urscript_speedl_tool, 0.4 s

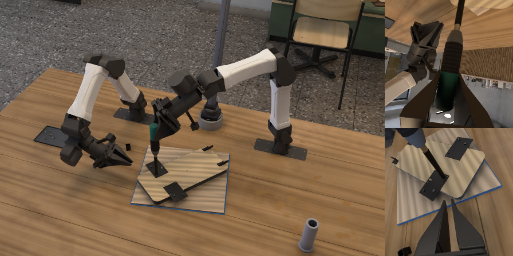R -205 1067 1085, 77 62 -13, -28 14 -95, 10. L -107 941 1079, -79 53 -29, 34 -1 -94, 30. Camera 1150, 1 64 77, 100 -1 0

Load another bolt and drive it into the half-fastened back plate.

speedl(in_tool([0.000, 0.000, 0.000, 0.00, 0.00, 0.00]), a=5) # right
rq_move(219) # right
speedl(in_tool([0.000, 0.003, 0.002, 0.01, 0.01, -0.01]), a=5) # left
rq_move(187) # left
